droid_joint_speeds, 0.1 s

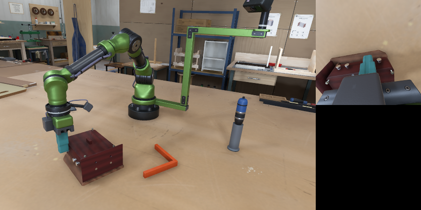R joints -18 50 -31 73 5 76 -14, 526 -4 68, 1 0 -100, -39 -92 0, 0. Camera 928 512 450, -85 -39 -35, -44 90 5

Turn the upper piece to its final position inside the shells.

[0.02, -0.03, 0.00, 0.05, 0.01, -0.03, -0.03, 1.00]
